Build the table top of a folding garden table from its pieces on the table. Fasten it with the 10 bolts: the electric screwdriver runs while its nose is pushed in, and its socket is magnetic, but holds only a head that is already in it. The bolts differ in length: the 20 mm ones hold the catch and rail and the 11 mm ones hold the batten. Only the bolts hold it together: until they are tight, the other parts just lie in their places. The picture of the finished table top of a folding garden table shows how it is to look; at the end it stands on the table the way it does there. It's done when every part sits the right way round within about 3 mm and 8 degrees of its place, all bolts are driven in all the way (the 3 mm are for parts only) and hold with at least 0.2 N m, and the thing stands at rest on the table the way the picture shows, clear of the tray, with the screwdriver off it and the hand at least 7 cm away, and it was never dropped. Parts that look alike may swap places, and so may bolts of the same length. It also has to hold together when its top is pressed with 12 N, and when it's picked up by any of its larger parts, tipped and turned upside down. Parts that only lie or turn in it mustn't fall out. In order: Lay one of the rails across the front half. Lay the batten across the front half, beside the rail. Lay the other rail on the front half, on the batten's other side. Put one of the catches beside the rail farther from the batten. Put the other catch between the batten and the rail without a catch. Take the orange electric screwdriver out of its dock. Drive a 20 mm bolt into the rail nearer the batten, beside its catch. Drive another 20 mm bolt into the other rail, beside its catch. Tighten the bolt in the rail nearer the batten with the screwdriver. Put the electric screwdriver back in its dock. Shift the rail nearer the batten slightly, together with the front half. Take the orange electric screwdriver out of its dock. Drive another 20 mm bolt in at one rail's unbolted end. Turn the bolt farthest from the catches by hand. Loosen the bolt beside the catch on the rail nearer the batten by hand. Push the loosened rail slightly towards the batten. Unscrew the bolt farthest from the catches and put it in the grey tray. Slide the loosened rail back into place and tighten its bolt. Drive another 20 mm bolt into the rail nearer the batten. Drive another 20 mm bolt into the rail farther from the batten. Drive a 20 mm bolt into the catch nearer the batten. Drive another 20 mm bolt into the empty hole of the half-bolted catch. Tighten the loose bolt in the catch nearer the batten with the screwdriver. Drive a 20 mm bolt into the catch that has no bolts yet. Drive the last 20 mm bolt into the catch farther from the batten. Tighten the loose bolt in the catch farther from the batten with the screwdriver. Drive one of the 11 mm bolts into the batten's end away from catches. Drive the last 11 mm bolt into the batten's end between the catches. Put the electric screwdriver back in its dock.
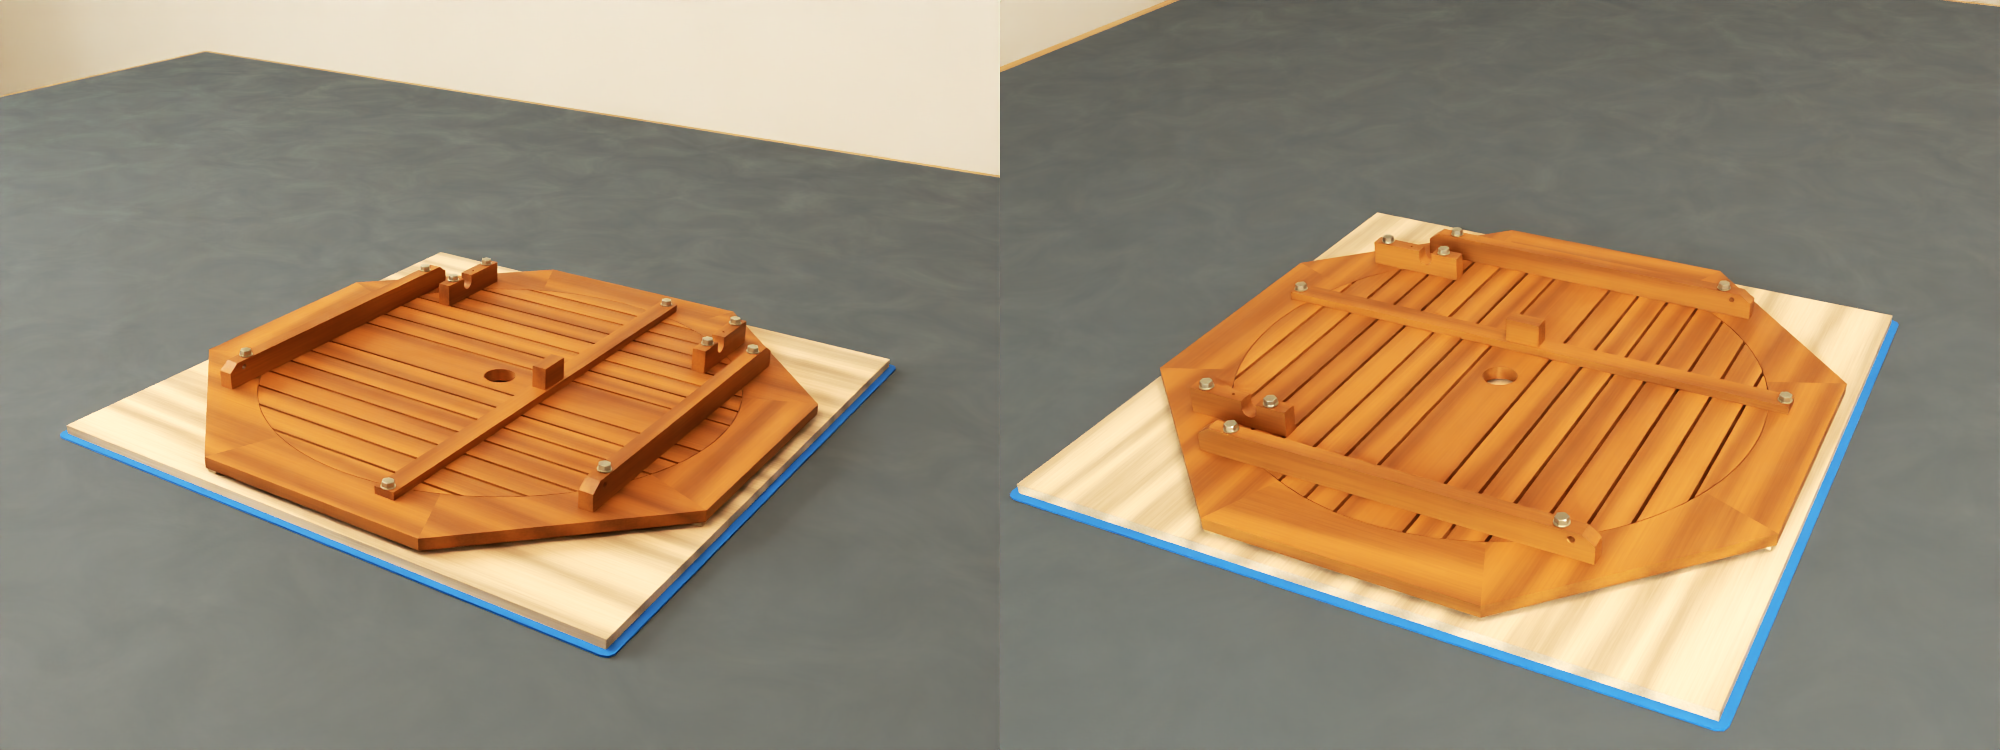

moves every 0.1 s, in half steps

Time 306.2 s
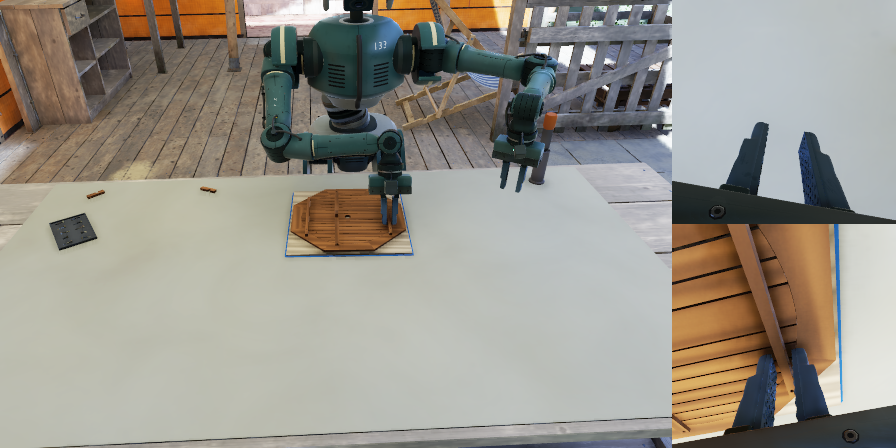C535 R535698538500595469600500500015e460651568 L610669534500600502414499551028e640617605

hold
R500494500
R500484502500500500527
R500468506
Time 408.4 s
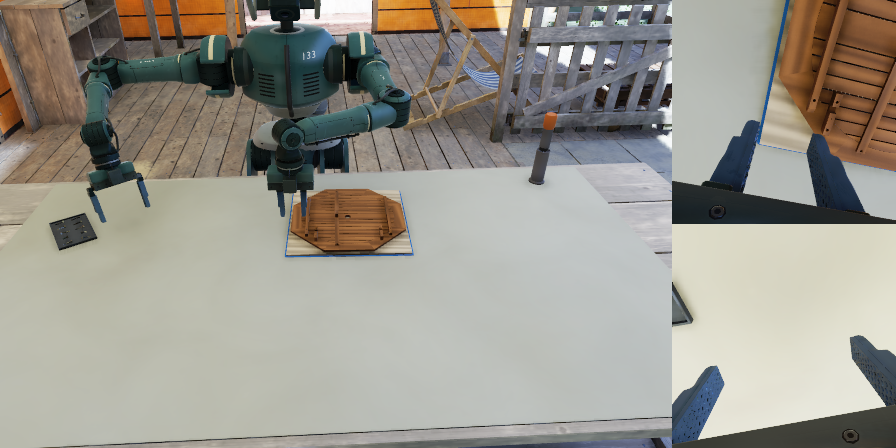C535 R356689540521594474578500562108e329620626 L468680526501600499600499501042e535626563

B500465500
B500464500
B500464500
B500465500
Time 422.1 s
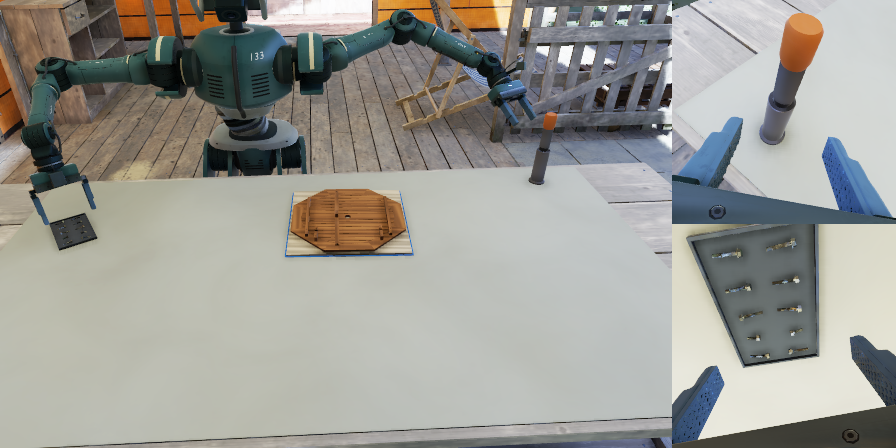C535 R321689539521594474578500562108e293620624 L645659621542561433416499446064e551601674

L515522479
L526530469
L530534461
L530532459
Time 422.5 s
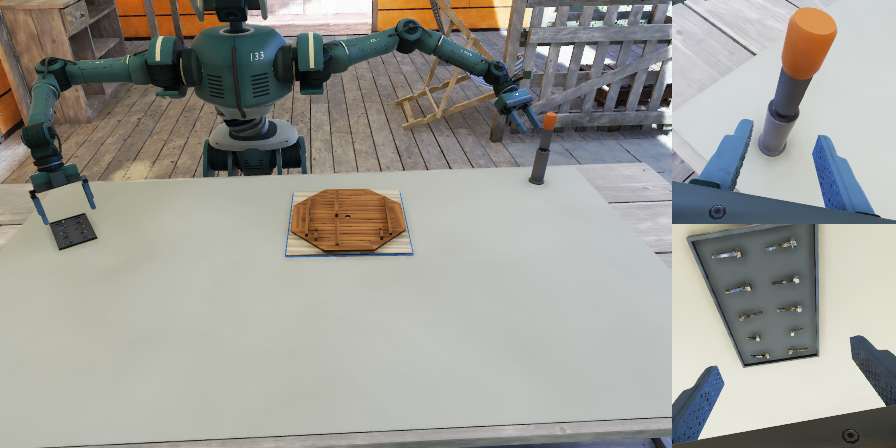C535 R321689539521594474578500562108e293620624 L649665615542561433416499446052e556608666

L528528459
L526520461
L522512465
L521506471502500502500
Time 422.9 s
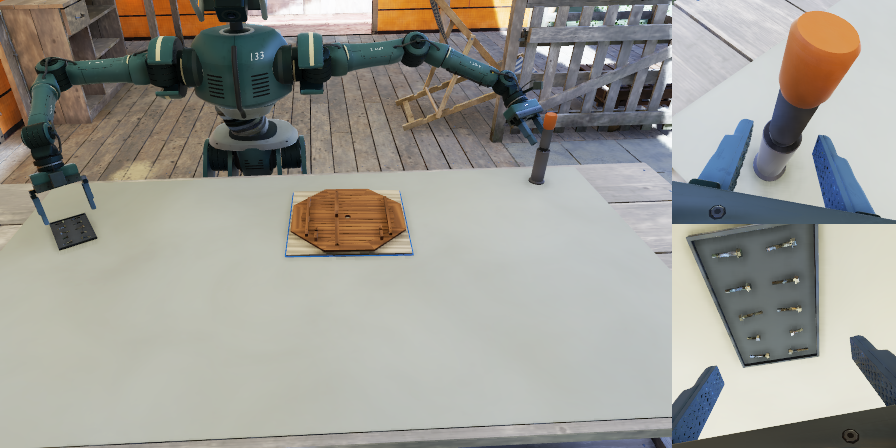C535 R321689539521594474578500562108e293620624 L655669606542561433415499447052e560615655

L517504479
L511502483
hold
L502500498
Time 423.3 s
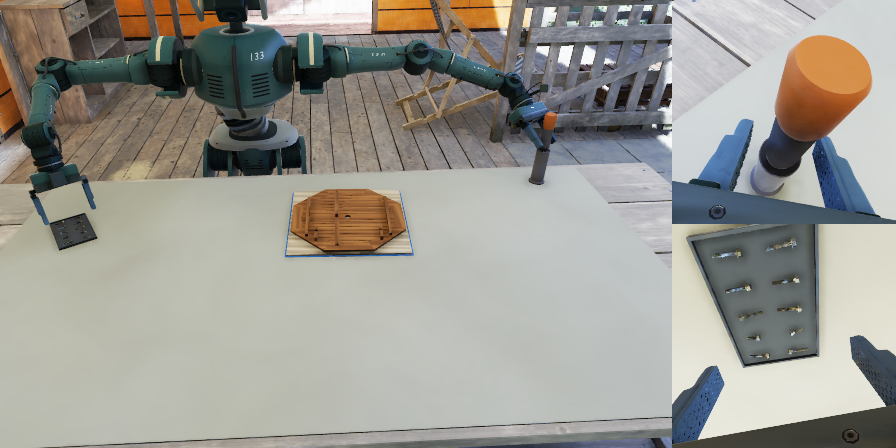C535 R321689539521594474578500562108e293620624 L657670603541562433415499447052e561618648

L500500500500498498460
L500500500500500498460
L500500502500500500460
L500502498500500500460
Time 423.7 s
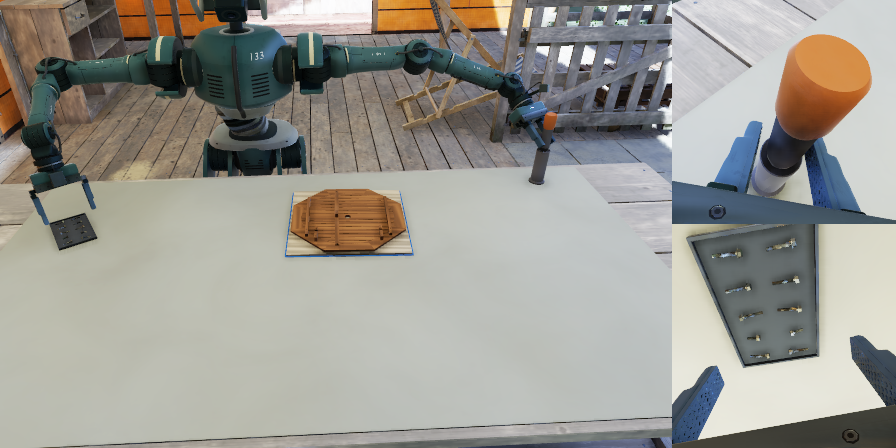C535 R321689539521594474578500562108e293620624 L658670603542562433416499446033e561618649

L500500500500500500467
hold
hold
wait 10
R500500500500504500460 L502496502
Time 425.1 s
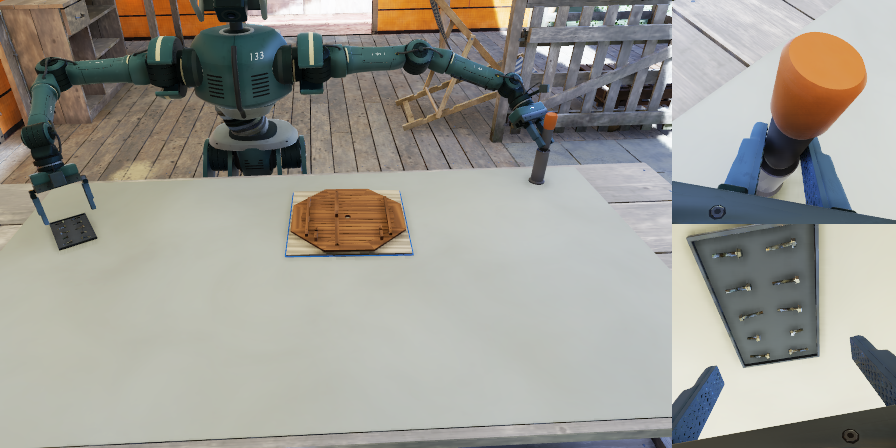C535 R321689539521594474578500562108e293620624 L657670602541562433415499447029e561618649

R502500498502510500460 L502488502
R504502498506520500460 L502472502
R506504496508532500460 L500454502
R506504494510544500460 L498440500
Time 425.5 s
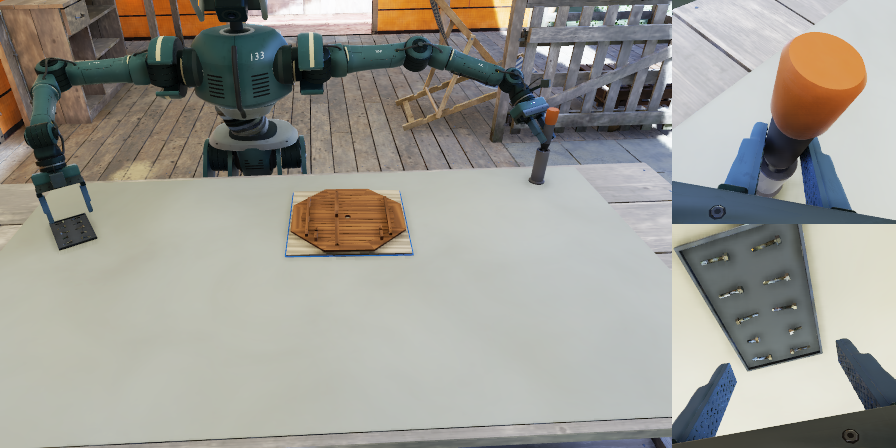C535 R322689538517595475587498550081e293620622 L658665603542562434416499446029e561615651

R508504492512552501460 L498434498498500500500
R510504493512556499460 L498432498
R510502492512556497460 L500430500
R510502492512558497460 L498430502
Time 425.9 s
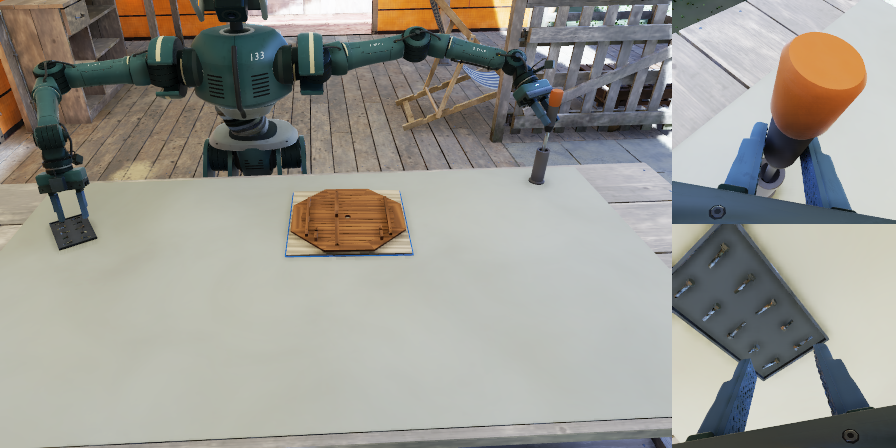C535 R325690536508597478599494511045e294620617 L657650602542562433416499446029e560608654

R510502492512558495464 L498430500
R512502493510556492500 L486436495498504504500
R512502491510556492500 L466444492498508508500
R512504493510556492500 L443456485495514512500
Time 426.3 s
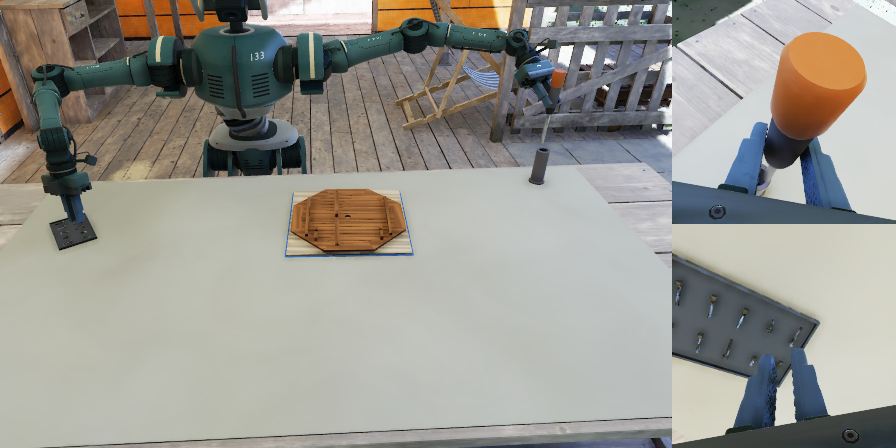C535 R327690534504599484594491468009e295621611 L654637602538563432414496449029e558602655

R512504495508554490500 L423466476495518514500
R510504494506552490500 L409478470495522516500
R510506492504550490500 L403486469495524518500
R510508494504548490500 L399492469495524518500
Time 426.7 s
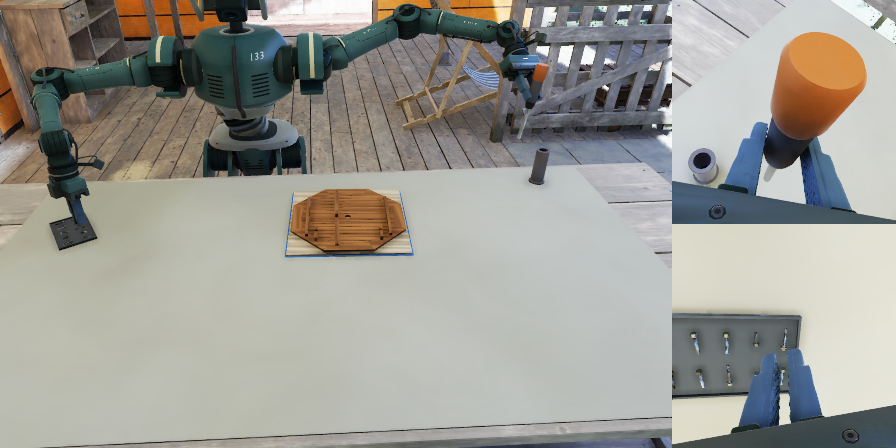C535 R330691532506599487573487433009e296622608 L636632596520564426409484462029e553594664

R508512496502544490500 L397496467497526518500
R504516496502534492500 L395498467497526516500
R502520498500522494500 L395500469497526516500
R502518500500512498500 L397498471497526514500
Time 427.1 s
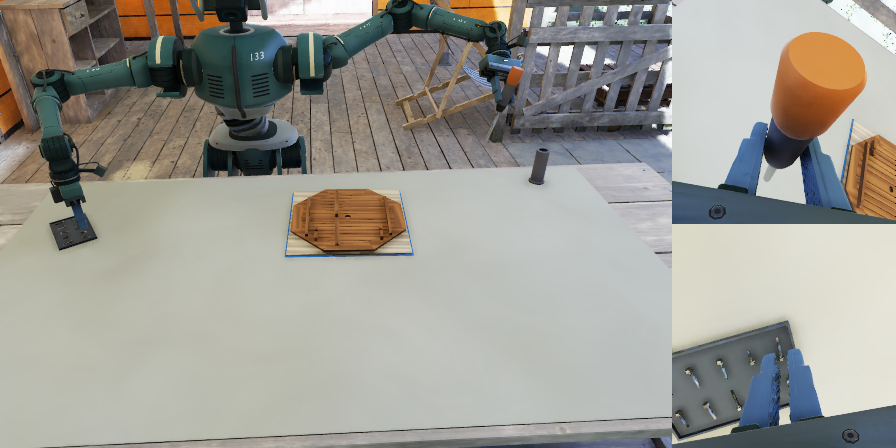C535 R331694531508599487553485416009e297623607 L613632588498564423406473480029e549590670

R500514500500506500500e500496496 L395496471495528512500
R500510500 L395496471495528512500e487492513
L397498471498528510500
L399500471498528510500
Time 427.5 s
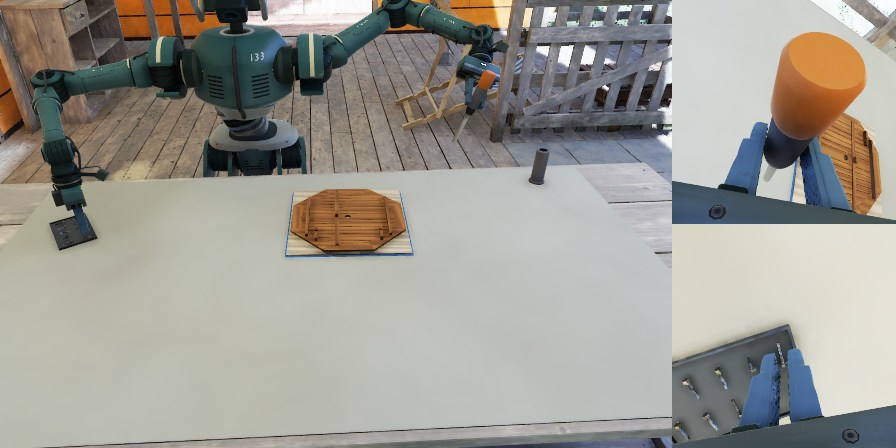C535 R331697531508599487550485415009e297623606 L591631582477561424406465500029e546588674

L399500469498526508500
L399500471498526506500
L397502473496528506500
L397502473496530506500
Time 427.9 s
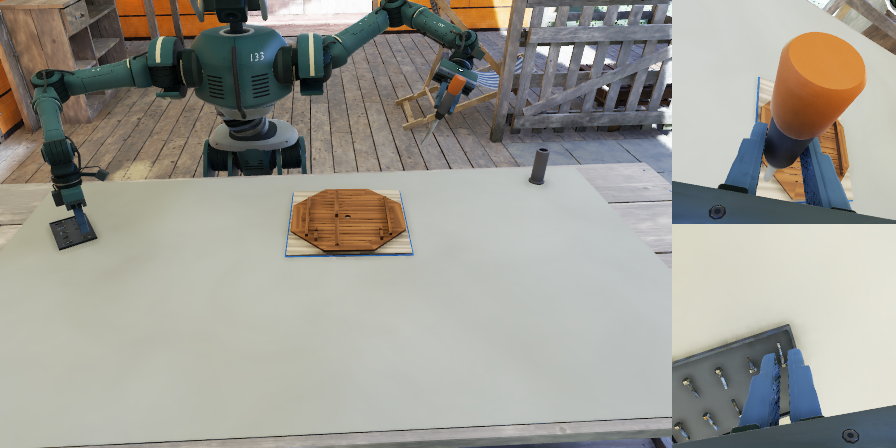C535 R331697531508599487550485415009e297623606 L569632575459558430410461519029e545589675

L397500473496528504500
L399498471496528502500
L401500471496528502500
L403502471496528502500
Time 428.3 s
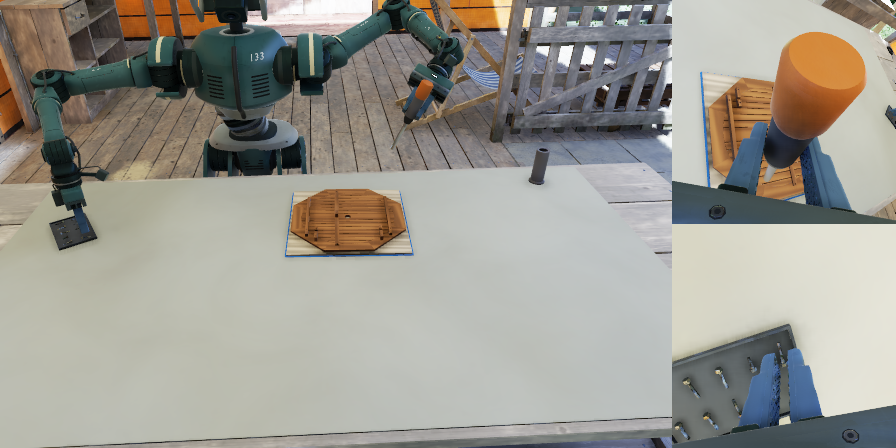C535 R331697532508599487550485415009e297623606 L546632569444556439417460539029e548590672

L403502471494526500500
L401502473494526498500
L401502477494528498500
L403502477492526496500
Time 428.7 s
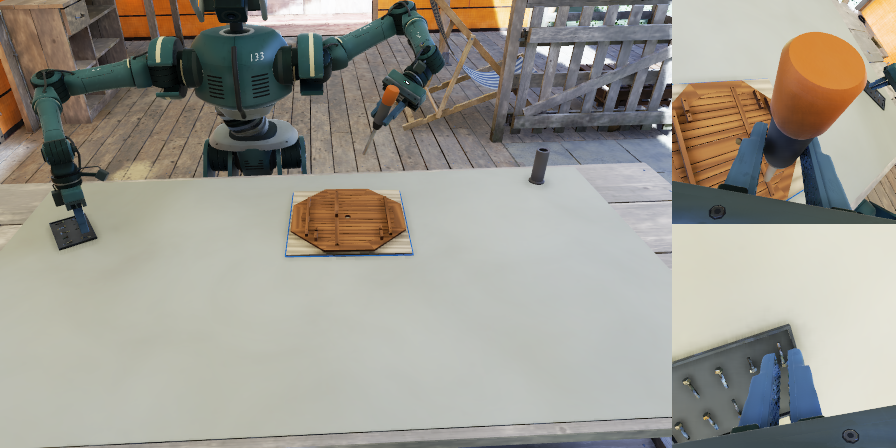C535 R331697532508599487550485415009e297623606 L525633563433555449427463557029e552593666

L401502473492526496500
L403502471492526496500e527522439
L405502473492526496500
L405502473490524496500
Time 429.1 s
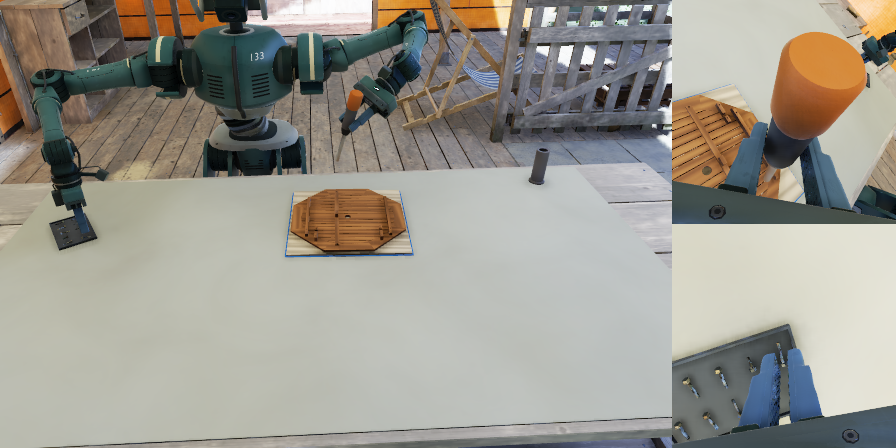C535 R331697531508599487550485415009e297623606 L503634557426555460438469572029e558598653

L403502473490526494500
L409502474490524494500
L421502474490520496500e505650394
L429500475490516496500
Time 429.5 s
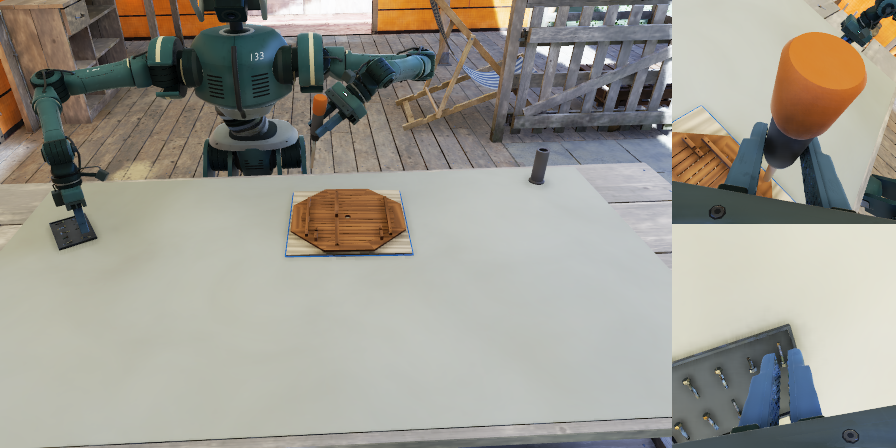C535 R331697531508599487550485415009e297623606 L483635551423556470451477584029e562624632

L419500474488520493500
L409504474488522493500
L405502473486522491500
L407500473486522491500
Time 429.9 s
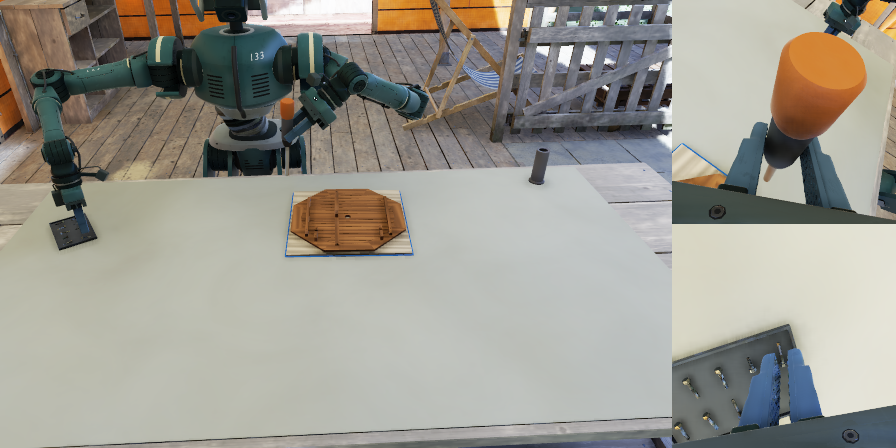C535 R331697531508599487550485415009e297623606 L464635545422559478464488592029e552641607

L413500476486522493500
L423502478488520493500
L443500483490514496500
L463498488494508498500
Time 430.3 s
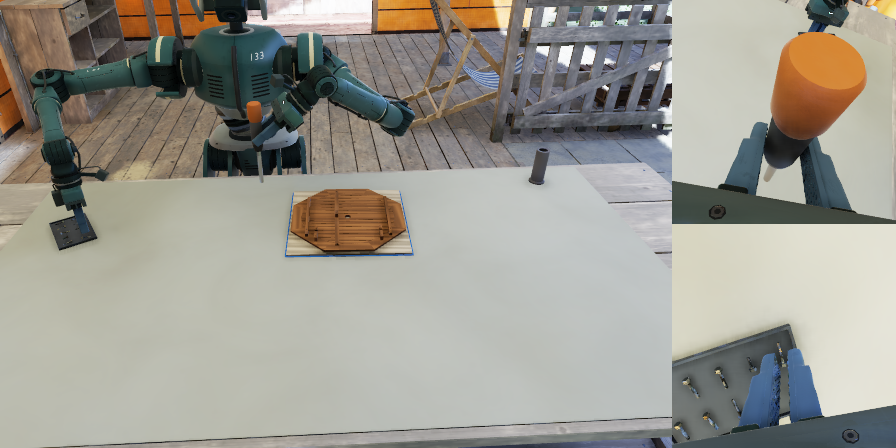C535 R331697531508599487550485415009e297623606 L447636541423561484477497597029e540644590

L482498495496504500500
hold
hold
hold
hold
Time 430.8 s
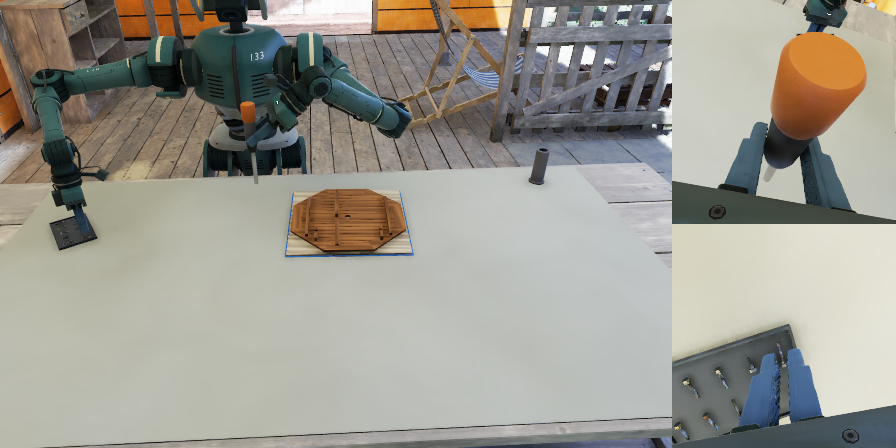C535 R331697531508599487550485415009e297623606 L445635540423561484479499598029e538644588

hold
hold
hold
hold
hold
hold
hold
L500498500
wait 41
R500504500
R500508500500498500500
R502510500
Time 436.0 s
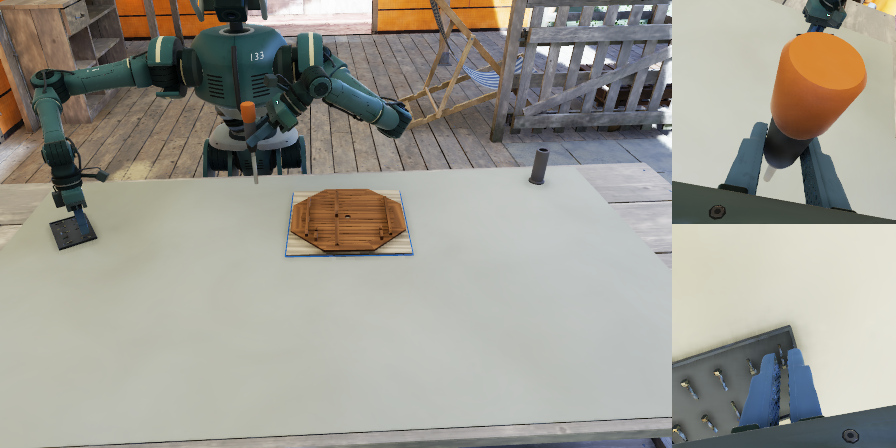C535 R331698532508599487551485415009e297623606 L445635540423561484479499598029e538644588

R502512500502498500500
R500512500
R500510500
R502510500
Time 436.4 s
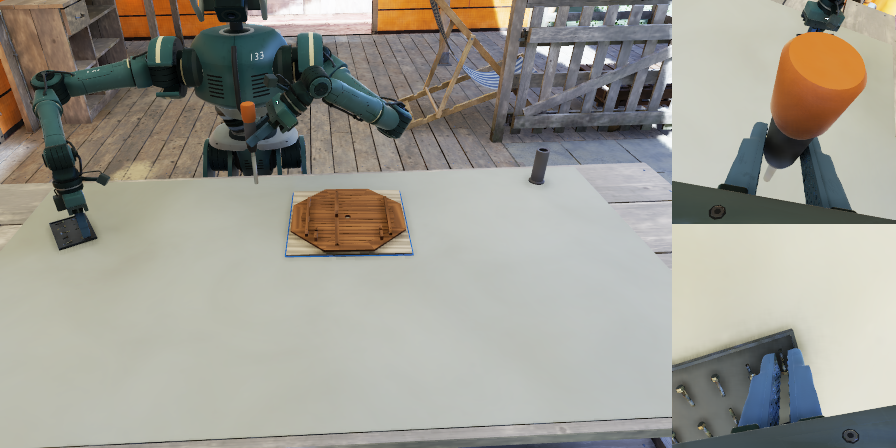C535 R331700531508599488552486416009e298624605 L445635540423561484479499598029e538644588

R502510500
R500510502
R498510502
R500500500
hold
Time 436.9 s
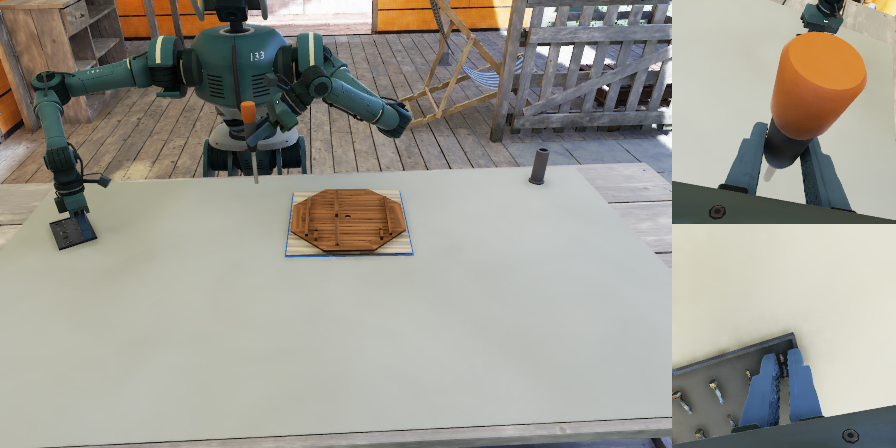C535 R332702531508599488552486416009e298624604 L445635540423561484479499598029e539644588

hold
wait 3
R498500502
R498500504
R496500506
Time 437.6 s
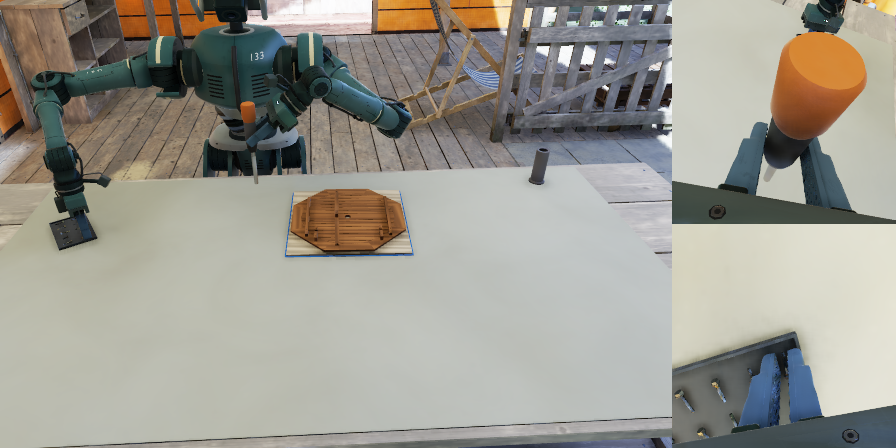C535 R331701532508599488552486416009e298624605 L445635540423561484479499598029e538644588

hold
R498500504506500502500
R500502502512500507500
R500502500515500511500
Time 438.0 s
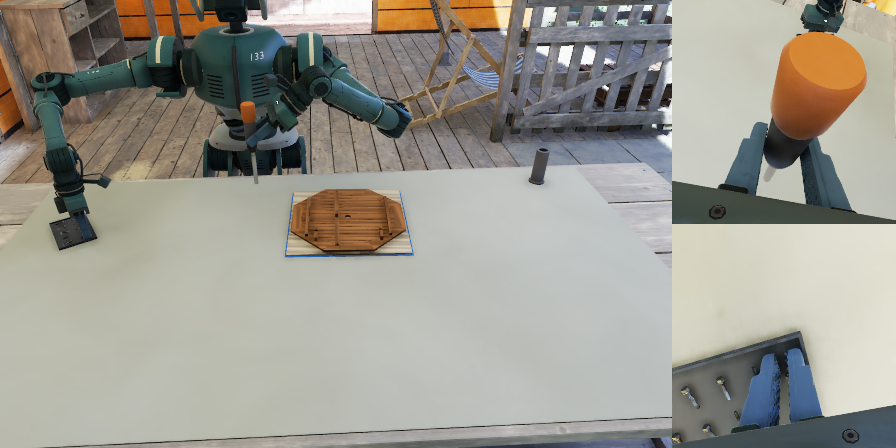C535 R331702533505600494552492415009e298624603 L445635540423561484479499598029e538644588

R500504500515500511500
R500504502512500507500
R500502502506500502491
hold
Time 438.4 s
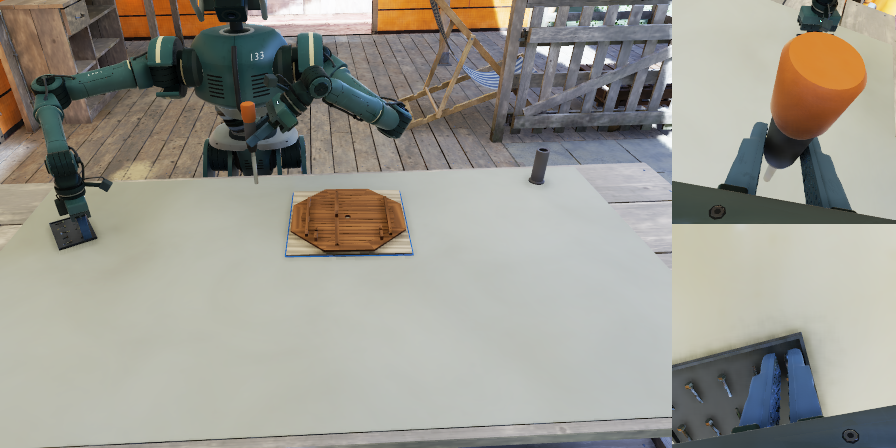C535 R331702533501600501552500415004e300625598 L445635540423561484479499598029e538644588

hold
hold
hold
hold
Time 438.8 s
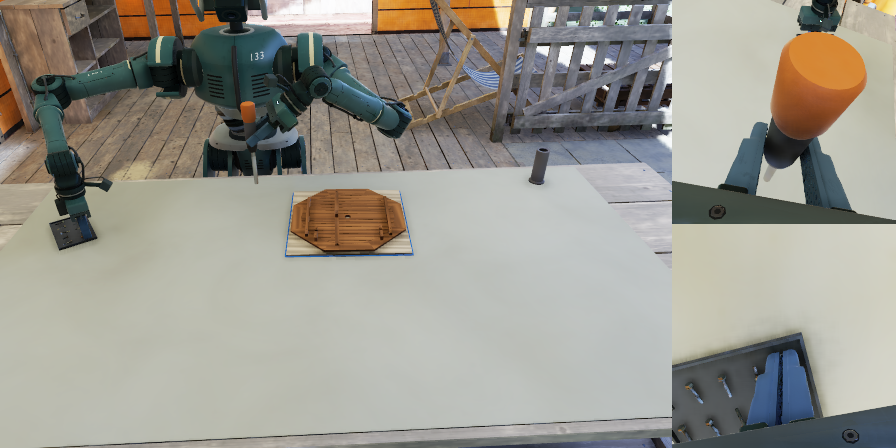C535 R331702533501600501552500415001e300625598 L445635540423561484479499598029e538644588

hold
hold
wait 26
R500496500
R498488500 L500500500
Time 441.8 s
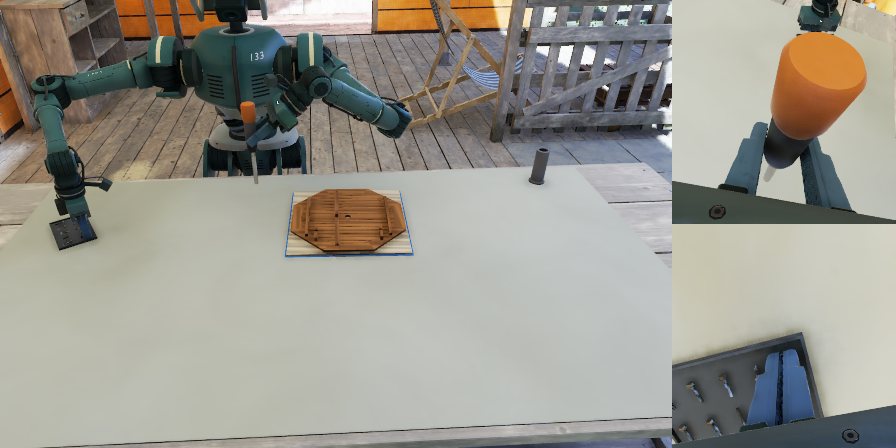C535 R331702533501600501552501415002e300625599 L445635540423561484479499598029e538644588

R502474500498496498500
R510464500498488494500 L500500500
R520460501499478488500 L500498498
R530462505499466480500 L498498498
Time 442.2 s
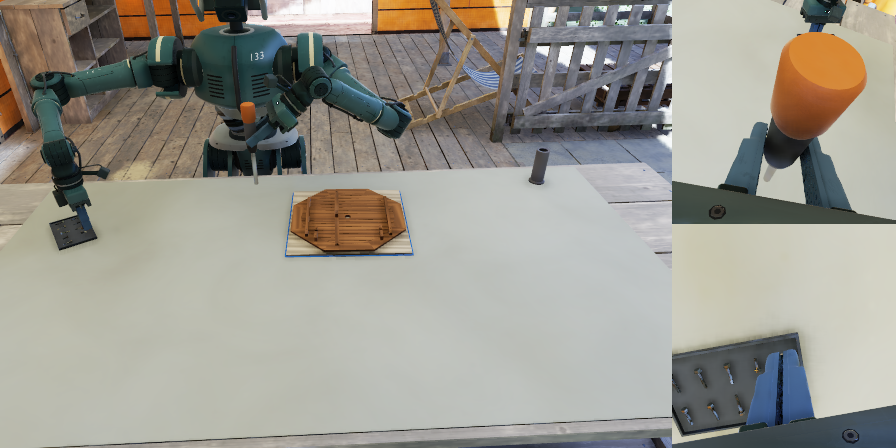C535 R334694533507600501562496422002e299623600 L445636540423561484479499598029e538644588

R540468506497456474500
R550474506495452472500
R556478507491450470500
R560480509490448467500
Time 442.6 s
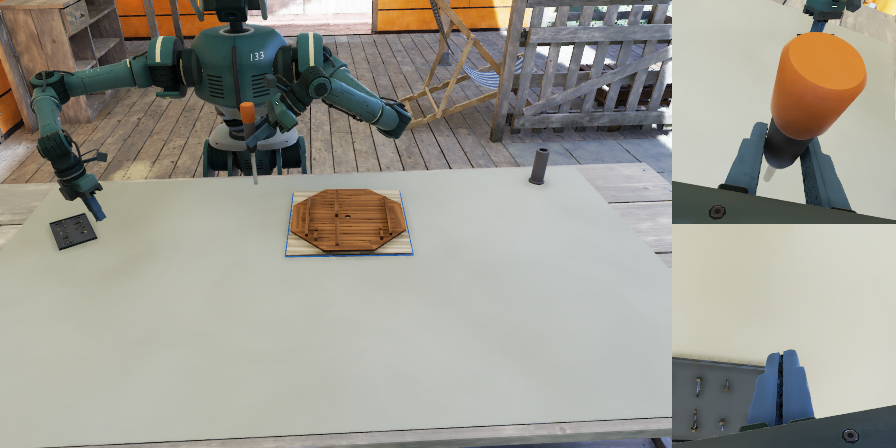C535 R345688535528596502583477450002e299623602 L445636540423561484479499598029e538644588

R561484513488450465500
R565484513484452465500
R566484511480452465500
R566486509478454465500
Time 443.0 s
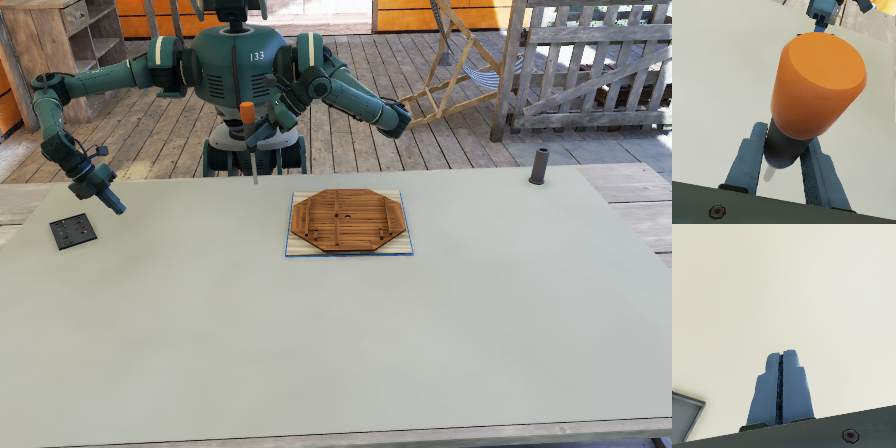C535 R359685538551586505586450487002e299624602 L445636540423561484479499598029e538644588

R568486507476456463500
R568486509474458463500e504508492
R568484511472462465500
R570484511468464464500
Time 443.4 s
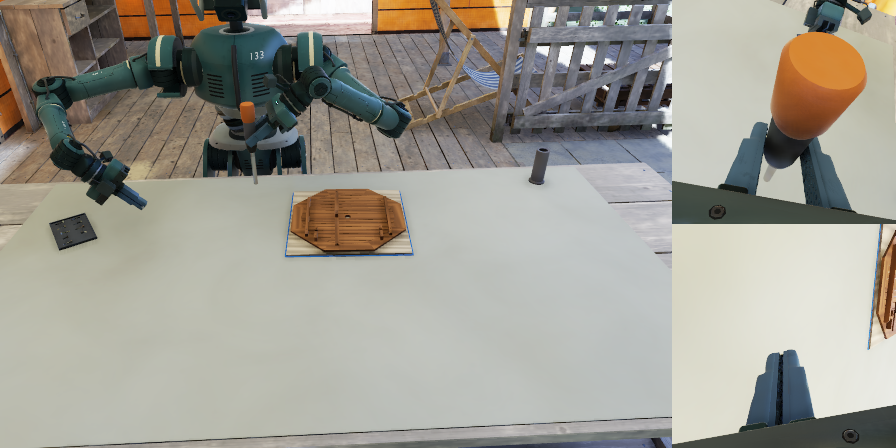C535 R374681540570571508568430523002e300627601 L445635540423561484479499598029e538643588

R572484510464466462500
R574486508462470460500
R578486508460474462500
R580486508458476464500
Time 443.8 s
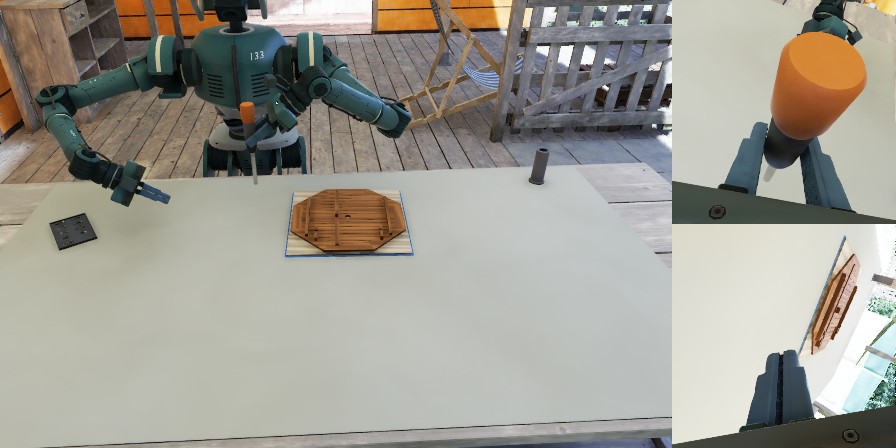C535 R391678542586550507538427557002e301632599 L445636540423561484479499598029e538644588

R584486510454480464500
R586486510452486466500
R588486510452490468500e519540487
R590486510449494471500
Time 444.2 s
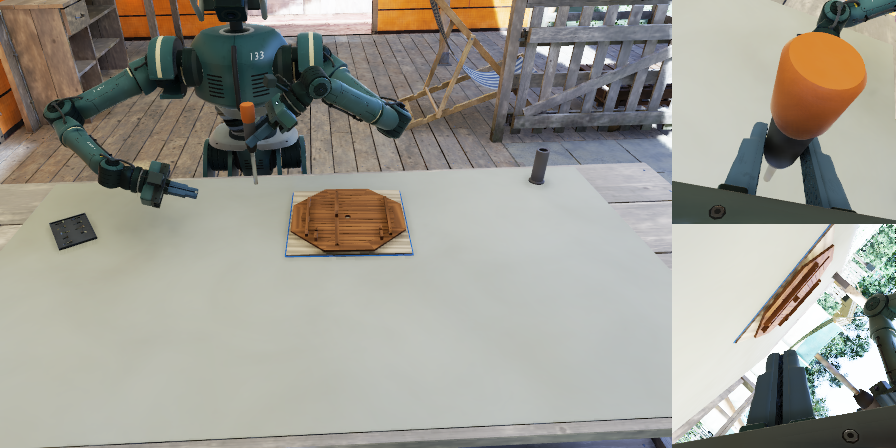C535 R410675545596529503514446583002e305641596 L445636540423561484479499598029e538644588

R594488511449498475500
R594490509449502477500
R592494506451504484500
R590496504452506490500
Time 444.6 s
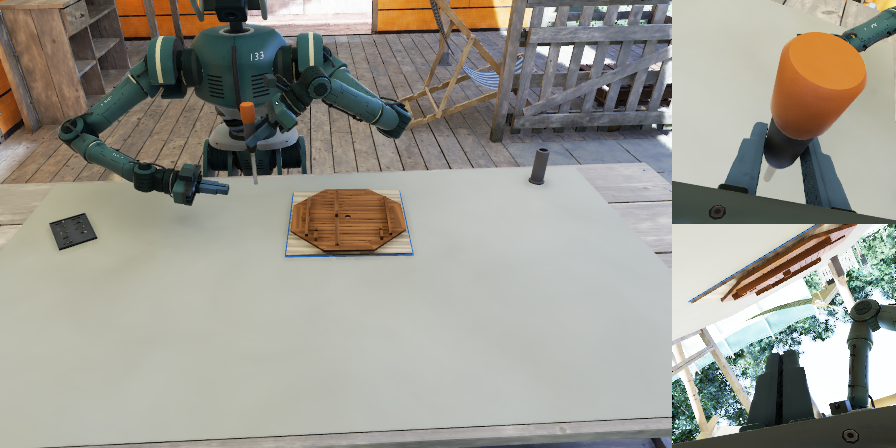C535 R430674546599514493510479597002e313654593 L445636540423561484479499598029e538644588

R582498502460506494500
R572500502470506497500
R558502499480504499500
R544504496490502502500
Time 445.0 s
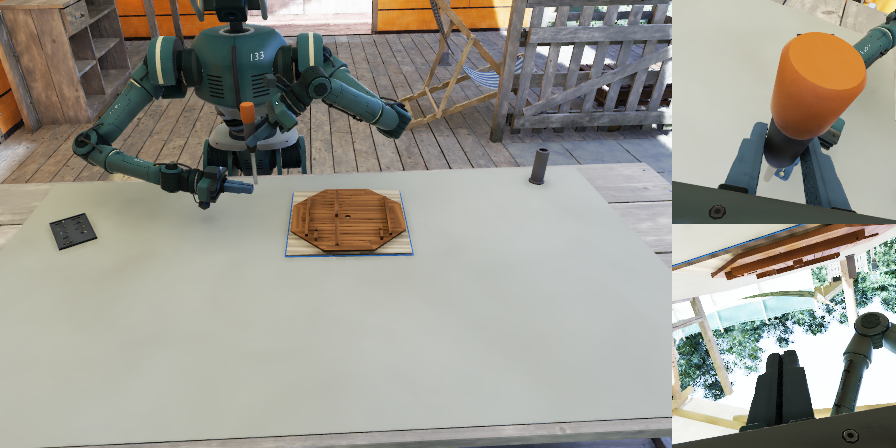C535 R445674546599510487513499599002e323662588 L445636540423561484479499598029e538644588

R530504497
R518502497
R510500498
hold
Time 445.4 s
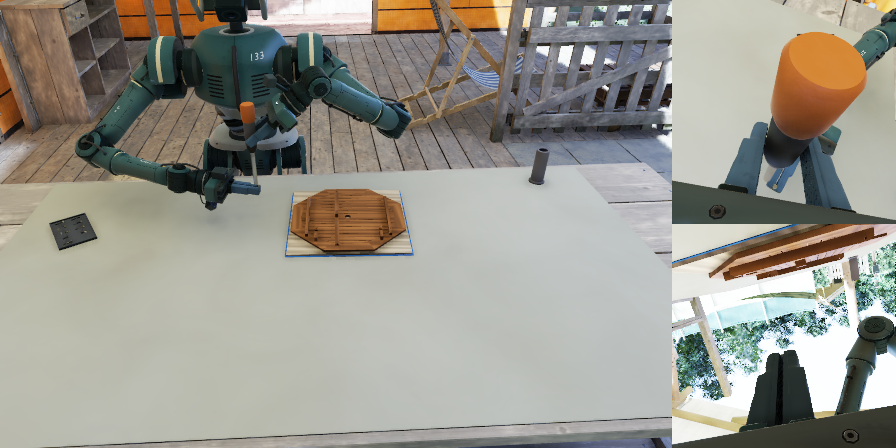C535 R449674545599511487513500599002e326662585 L445636540423561484479499598029e538644588

hold
hold
R500500500498500500500
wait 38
R500500500500500500504
R498498496
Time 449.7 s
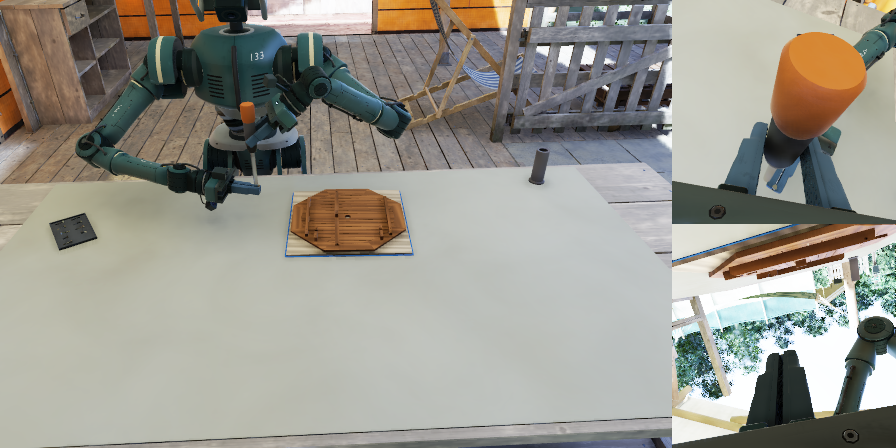C535 R449674545599510487513500599002e327662585 L445636540423561484479499598029e538644588

R497494488
R495492484
R495492484
R497492488
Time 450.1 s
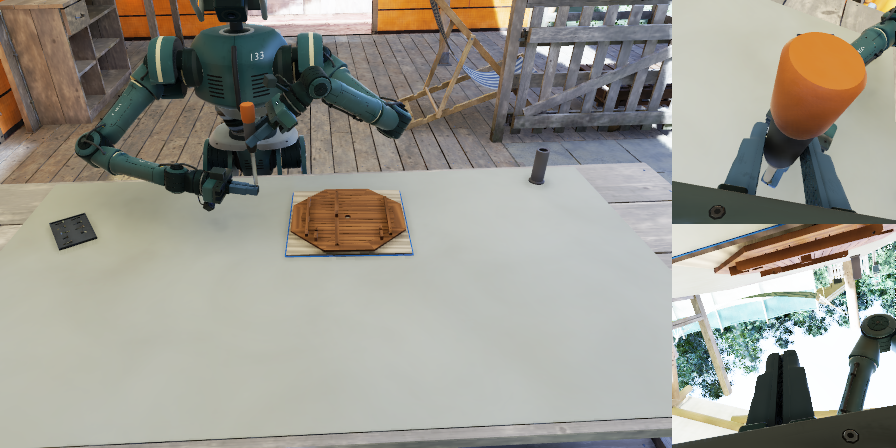C535 R448673542599510487513500599002e327661584 L445636540423561484479499598029e538644588

R500492496
R500494500
R500494500
R500492500
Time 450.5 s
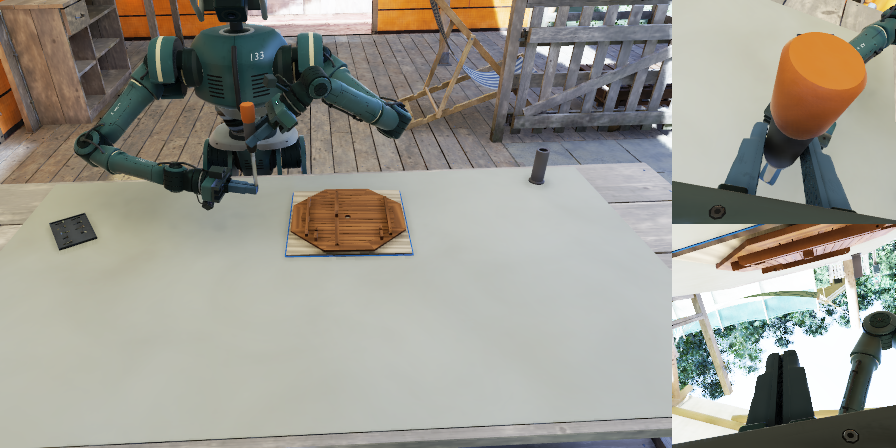C535 R448671542599510487513500599002e327660583 L445636540423561484479499598029e538644588

R500492500
R500490500
R500488500
R500488500
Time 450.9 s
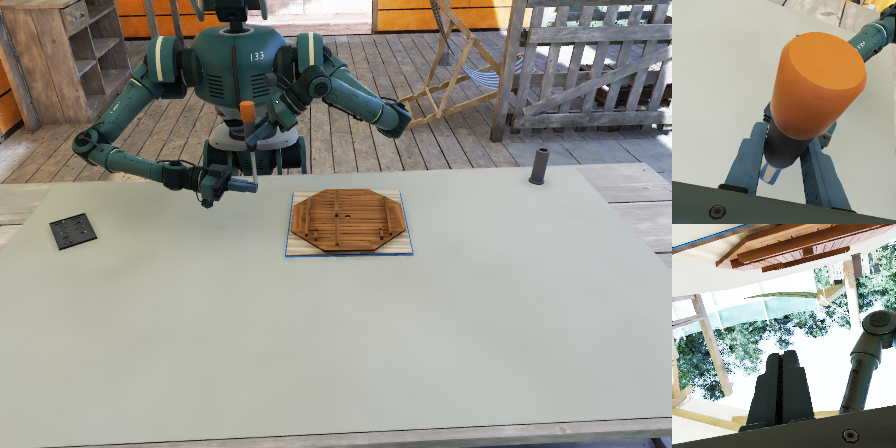C535 R447670542599511487513500599002e326659582 L445635540422561484479499598029e538644588

R500490500500500498500
hold
R502492502
R502492502
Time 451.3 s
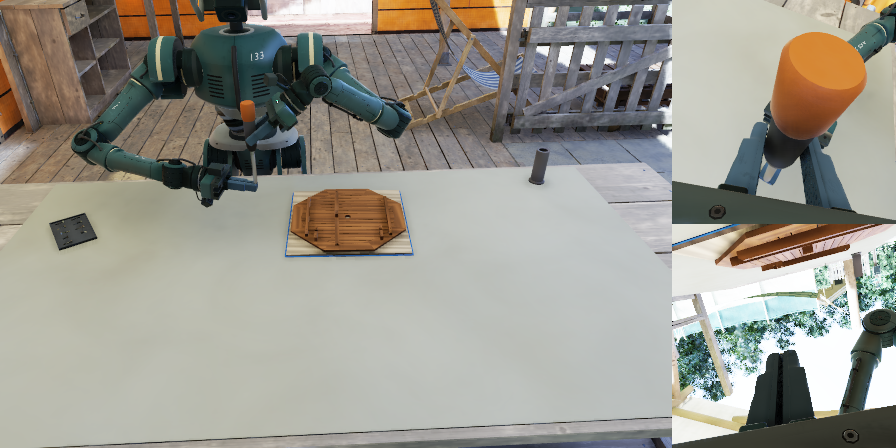C535 R448669542599511487513500599002e326658582 L445635540422561484479499598029e538643588

hold
R500496500
hold
R500498500
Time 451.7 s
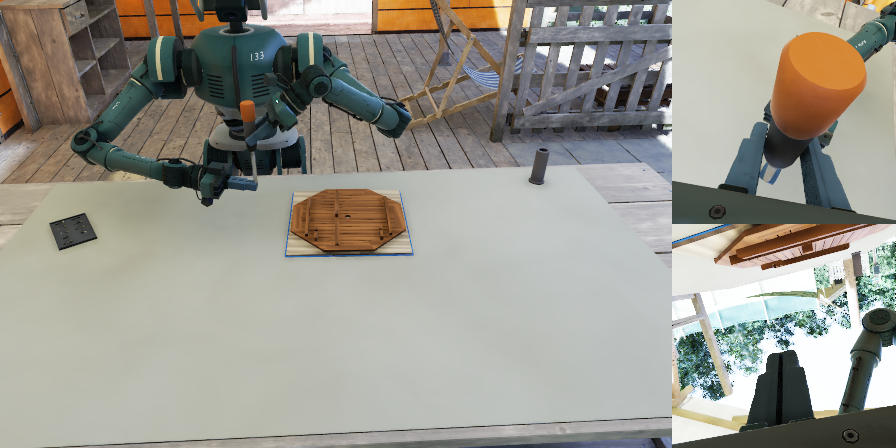C535 R448669542599511487513500599001e326658582 L445635540422561484479499598029e538643588

R500500502 L500506500
R500504502
R500506500
R500506500
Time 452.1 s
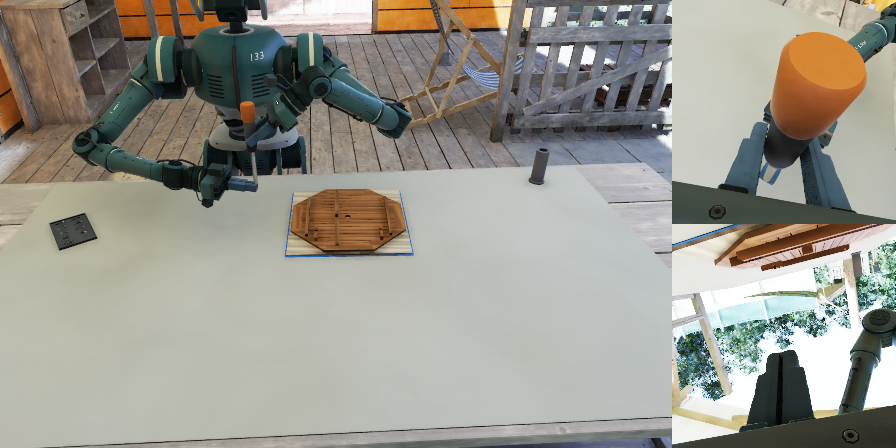C535 R448670542599511487513500599001e326659582 L445635540423561484479499598029e538644588

L500502500500500500500
hold
hold
hold
Re511536523
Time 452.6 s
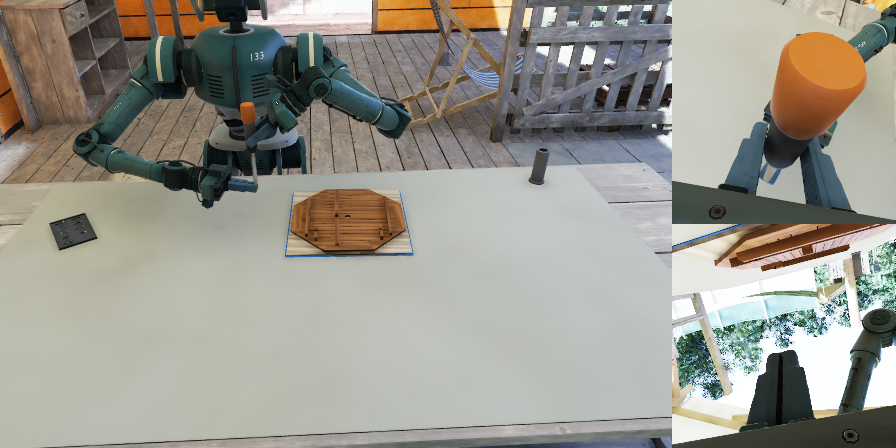C535 R448670542599510487513500599001e326659583 L445636540422561484479499598029e538644588

hold
hold
hold
R500500500
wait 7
